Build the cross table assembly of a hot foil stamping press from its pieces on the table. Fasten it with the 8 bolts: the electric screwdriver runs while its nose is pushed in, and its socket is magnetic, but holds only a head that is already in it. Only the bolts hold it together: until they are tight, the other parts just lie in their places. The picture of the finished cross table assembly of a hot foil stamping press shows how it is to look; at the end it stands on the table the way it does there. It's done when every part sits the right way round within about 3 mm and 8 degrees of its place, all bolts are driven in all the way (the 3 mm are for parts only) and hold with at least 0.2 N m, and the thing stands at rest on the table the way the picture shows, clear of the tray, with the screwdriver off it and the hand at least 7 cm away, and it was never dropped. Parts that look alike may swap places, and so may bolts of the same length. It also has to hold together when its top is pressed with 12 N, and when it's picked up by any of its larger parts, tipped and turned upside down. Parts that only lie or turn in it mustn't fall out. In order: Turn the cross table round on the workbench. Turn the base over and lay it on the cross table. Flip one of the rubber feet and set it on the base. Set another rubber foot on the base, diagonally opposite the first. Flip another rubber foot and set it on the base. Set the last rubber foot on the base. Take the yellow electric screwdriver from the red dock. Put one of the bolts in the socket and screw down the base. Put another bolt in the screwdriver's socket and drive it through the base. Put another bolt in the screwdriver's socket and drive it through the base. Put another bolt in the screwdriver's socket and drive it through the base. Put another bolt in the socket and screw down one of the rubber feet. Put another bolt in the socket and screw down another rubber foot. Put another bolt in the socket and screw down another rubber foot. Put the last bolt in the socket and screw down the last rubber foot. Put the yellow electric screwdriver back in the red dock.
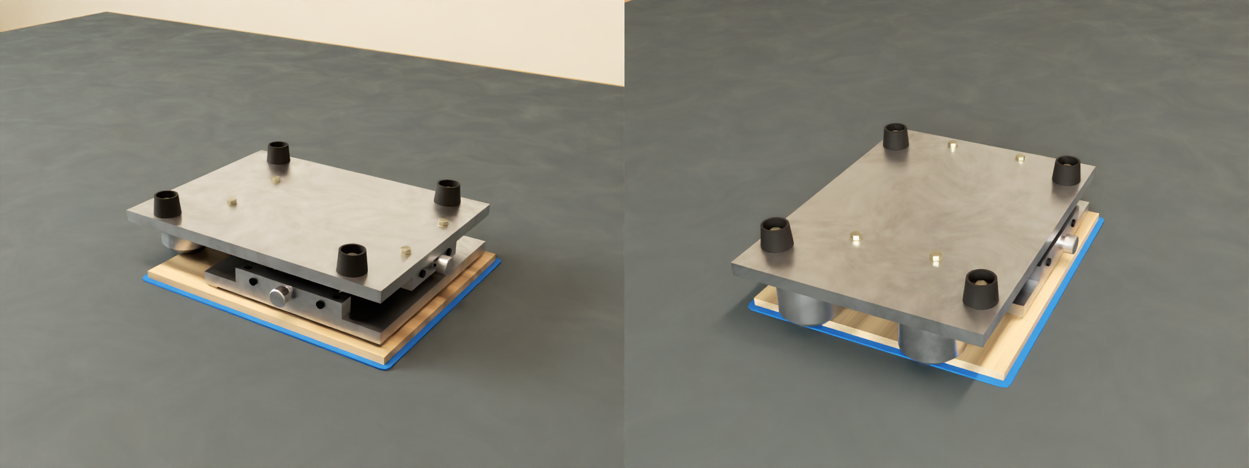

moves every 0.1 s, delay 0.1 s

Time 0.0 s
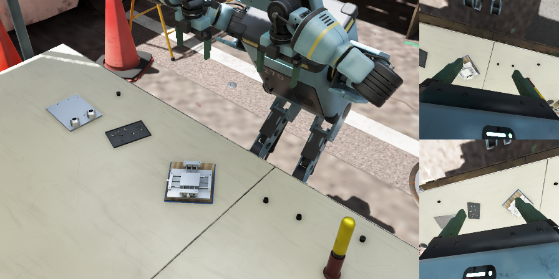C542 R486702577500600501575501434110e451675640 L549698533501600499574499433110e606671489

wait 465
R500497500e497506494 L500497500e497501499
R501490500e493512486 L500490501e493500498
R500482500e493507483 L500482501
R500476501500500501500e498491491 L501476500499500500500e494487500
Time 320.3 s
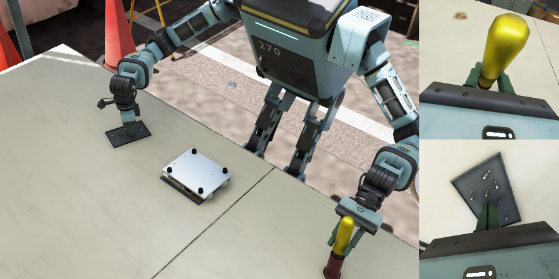C542 R425785568500600500471500596002e453732641 L582753419442551436426501567035e659739516

R512480492494508489500 L499466499
R521480486491512481500 L499463499
R530482480488516472500 L500461501
R535483476486520465500 L500462504500501501500
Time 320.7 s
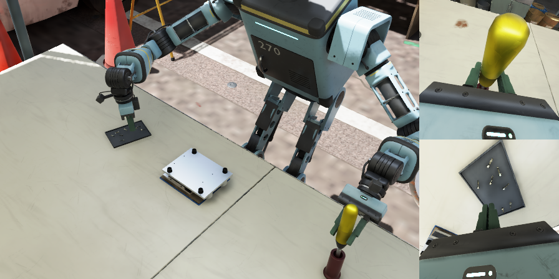C542 R430776565516598490483512598002e452731640 L581739419443551436426502567035e660734512

R537483474487521460500 L495468509500502500500
R537482473489520458500 L487474514501504499500
R537481473491517456500 L477483522501507499500
R536480473493514454500e523523482 L469489530501509499500
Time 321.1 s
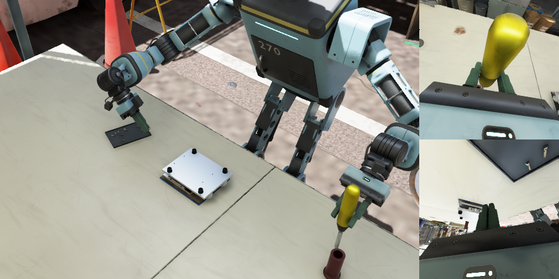C542 R446769554559572463525527593002e457737637 L579726423441551438428501570035e661729508

R532481477495511457500 L465495536501510498500
R527483481496508462500 L463497538501510498500
R519487486497505472500 L462497539501511498500
R513493491498502482500 L462496539501511499500
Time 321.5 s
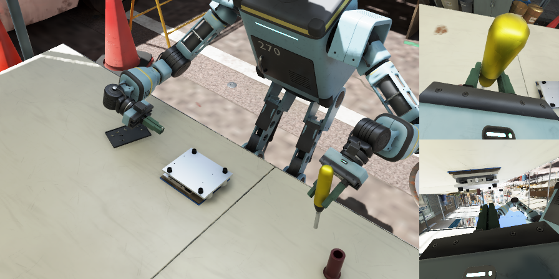C542 R460761544582523447553508585002e467746631 L564723437434554447438502579035e657728505

R507496496499501491500 L462496538501511499500
L461497538501511499500
L461498538501511499500
L460498539501511500500
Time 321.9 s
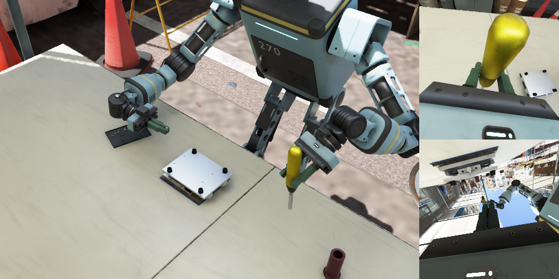C542 R464759542583508445555500583002e470749629 L545722455427556461454502589035e645731501

L462498539501511500500
L465497539501511500500
L465495540500511500500
L464495540500511500500
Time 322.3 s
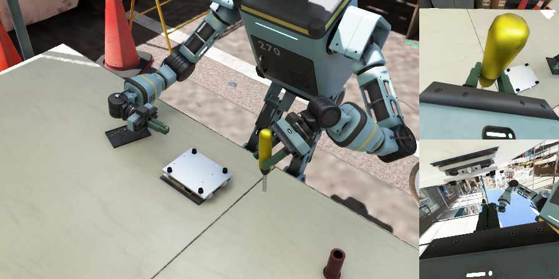C542 R464759542583508445555500583002e470749629 L530721469423557472467501594035e636733499

L464495540500511500500
L465496539501511500500
L465495539501511501500
L464496539500511501500
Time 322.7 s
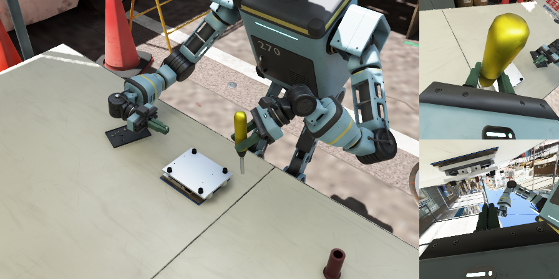C542 R464759542583508445555500583002e470749629 L515720486419557485482501598035e621735498

L462496539500511501500e461504507
L461495539500511502500
L462495540500511502500
L464496540501510502500
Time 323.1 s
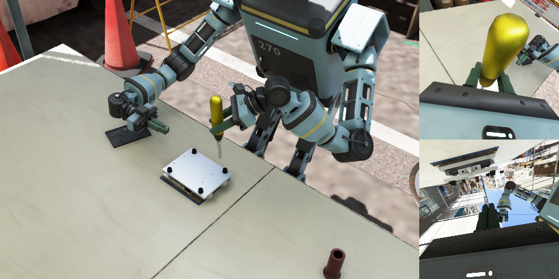C542 R464759542583508445555500583002e470748629 L496718505417556501501501600035e600735501

L464497540501510502500
L464498540500511502500
L463497540500511502500
L464495540500510503500
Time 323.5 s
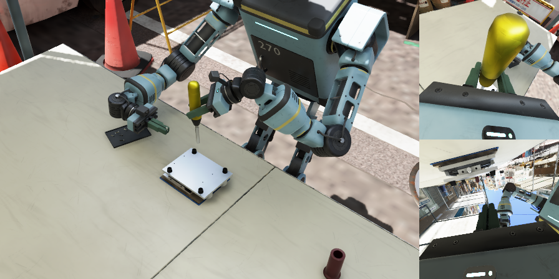C542 R464759542583508445555500583002e470748629 L479717522417554514517500599035e584734507

L465494538500510503500
L468494536501510503500
L472497531501509503500
L477501524500507503500
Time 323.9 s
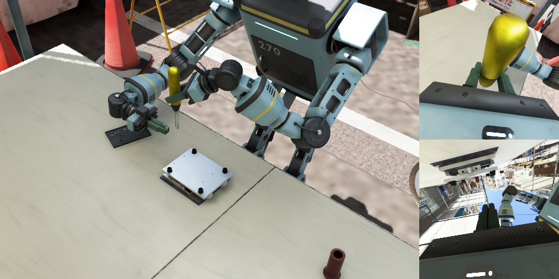C542 R464759542583508445555500583002e470748629 L466716537418551525530501595035e574731512

R501500500 L485505516500505502500
L492508509
L497509503
L499507501
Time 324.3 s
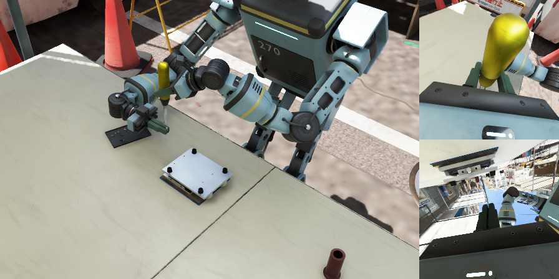C542 R464759542583508445555500583002e470749629 L458718544419549532537502593035e569731516

hold
hold
hold
hold
hold
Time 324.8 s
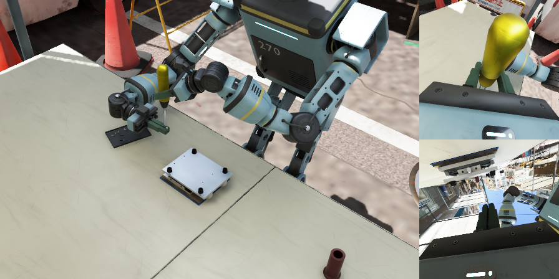C542 R464759542583508445555500583002e470749629 L458720545419549532537502593035e569732516

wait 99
L501501500
L501502500
L501504500501500499500
R500499500 L501504500501500498500
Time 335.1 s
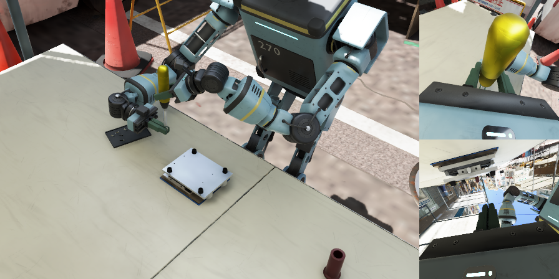C542 R464759542583508445555500583002e470749629 L458721545419549532537501593035e569732516

L500504500
L500504500
L500505500
L500505500
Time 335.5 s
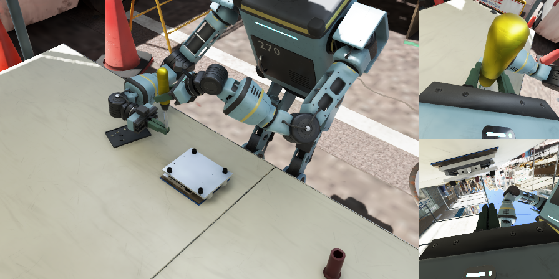C542 R464759542583508445555500583002e470749629 L458723545420550532537500593035e569733517

L500506500499500499500
L500507499
L500508499
L501509499
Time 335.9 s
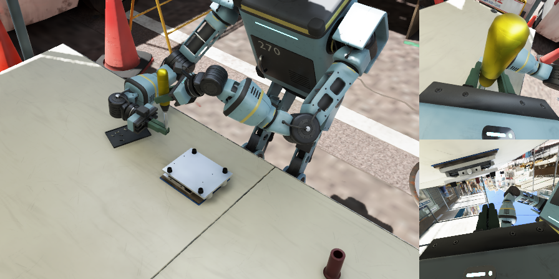C542 R464759542583509445555500583001e470749629 L458724545420551532537500593035e569733517

L501508500
L501507500500500500500
L501505500
L500502501
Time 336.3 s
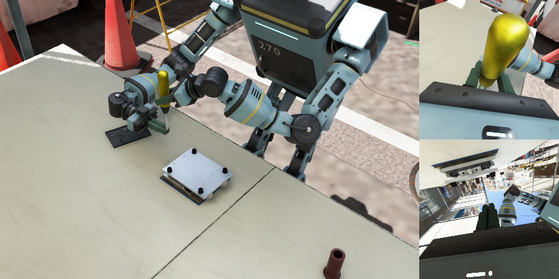C542 R464759542583509445555500583002e470748629 L458725544420550531537501593035e570734517

L500500501
L500500501
L500501501
L500501501
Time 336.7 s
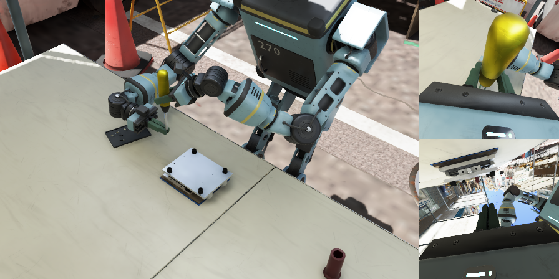C542 R464759542583508445555500583002e470748629 L458724544420551531537501593035e570733517

hold
hold
hold
hold
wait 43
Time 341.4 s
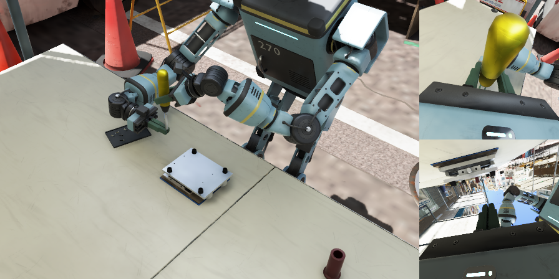C542 R464759542583508445555500583002e470748629 L458724544420551532537501593035e570733517

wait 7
R500499500500500499522
hold
hold
L500501499
hold
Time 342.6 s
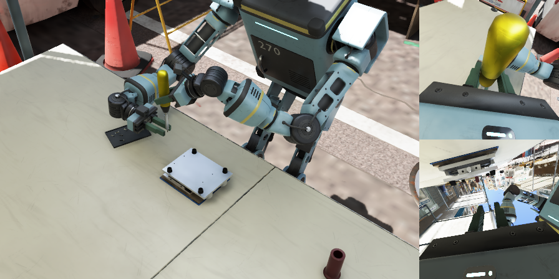C542 R464758542583508445555500583023e470748629 L458725544420551532537500593035e570734517

R499501502 L500495500
R496501504 L500492499
R489500508500500501500 L501489497e498498500
R482500511500500503487 L503488493
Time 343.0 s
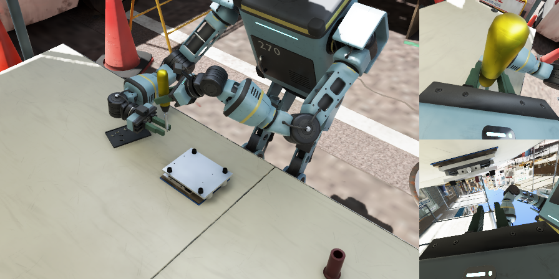C542 R462759543583508445555500583024e469748629 L458723544420551532537500593035e569733517

R476502513502499509500 L509491486500500501500
R472505514504498517500 L515496478
R469510513507496528500 L520503470
R466516512509494538500 L523507465
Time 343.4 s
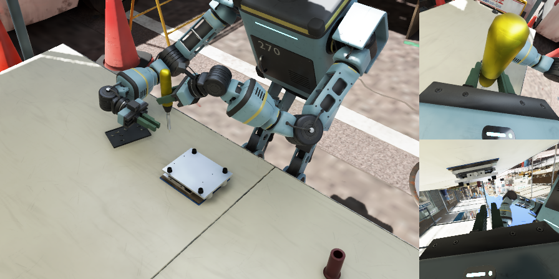C542 R453760547582520446554505584011e463743630 L462721539420550532537500593035e572733514

R463518511511491543500 L525510463
R461518511513489545500 L526511463
R459516512515487545500e488477496 L526512463
R459515514517485543500 L526513463
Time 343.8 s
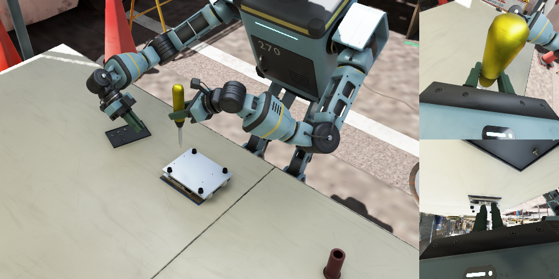C542 R435768553554577466530520593011e454729631 L474726521420550532537500593035e588736506

R462514513517485538500 L525513463
R467515512516487532500 L524515465
R476516509513490523500 L521515471
R485516506509493515500 L516515479e515506499
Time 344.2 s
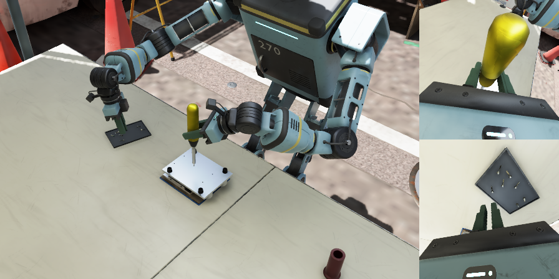C542 R421773558514599491504508600011e452724629 L483731508420550532537500593035e597737504

R493513503 L510514488
R498509501501499502500 L504512495
R501505500500500501500 L502508499
L502505501
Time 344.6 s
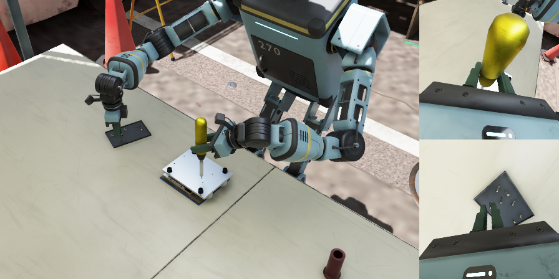C542 R416779559501600500497500600011e452724628 L488737501420550532537500593035e602739504

hold
L500500500
hold
L500499500
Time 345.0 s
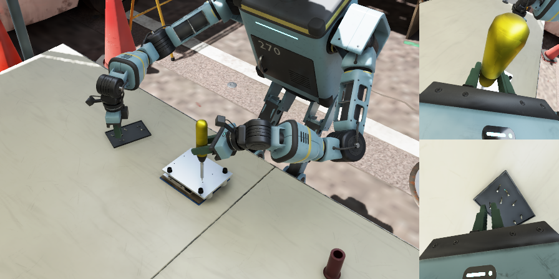C542 R417779559500600500497500600011e452725628 L489739502420550532537500593035e602740504

hold
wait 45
L501500500
L502501500
L502502500
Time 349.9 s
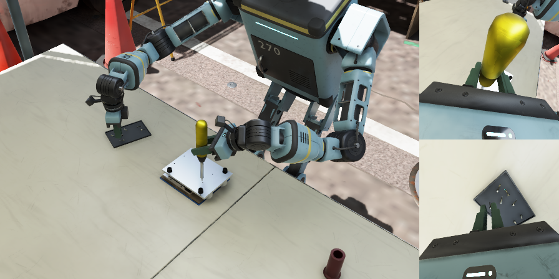C542 R417779559500600500498500600011e452725628 L489740502420550532537500593035e603740504

L501503500
L500504500
L500504500
L500503500
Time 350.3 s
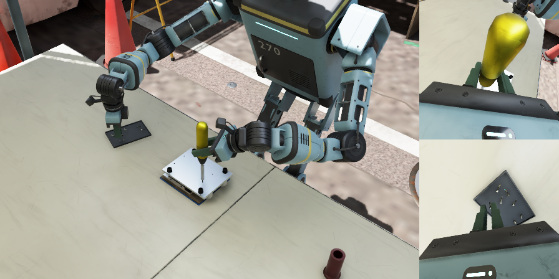C542 R417779559500600500498500600011e452725628 L489741501420550532537500593035e603741505

L500503500
L500503500500500500500
L500502500
L500501500499500499500
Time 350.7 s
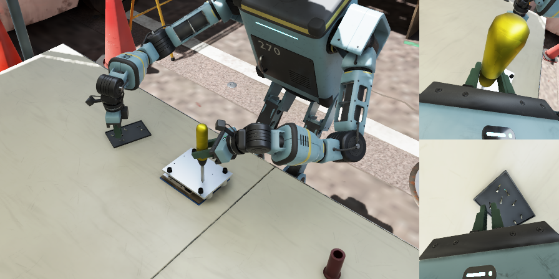C542 R417779559500600500498500600011e452725628 L489743501420551532537500593035e603741505

hold
hold
hold
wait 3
L501503499
